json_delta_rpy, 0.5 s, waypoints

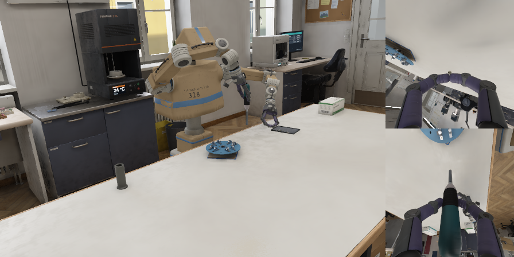R 452 10 267, 13 37 -92, -94 35 1, 24, tips 0 -19 145, 0 21 146. L 469 183 68, 43 -60 -68, 47 79 -40, 0, tips 0 7 130, 0 -6 130. Base. Camera 1536 -1216 643, -75 59 -31, 63 77 -7

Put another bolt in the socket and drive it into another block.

{"right": {"position": {"x": -1.2, "y": -0.1, "z": 1.1}, "grip": 0.07, "thumb": {"thumb_x": 0.0, "thumb_y": 27.4, "thumb_z": -13.2}, "index": {"index_x": 0.0, "index_y": -41.0, "index_z": -24.0}}, "left": {"position": {"x": -7.4, "y": -39.8, "z": 6.3}, "rotation": {"roll": -22.9, "pitch": 22.0, "yaw": 19.1}, "thumb": {"thumb_x": 0.0, "thumb_y": -2.2, "thumb_z": -1.5}, "index": {"index_x": 0.0, "index_y": 4.1, "index_z": -2.4}}, "base": {"forward": 0.0, "left": -0.1, "turn_left": 0.0}}
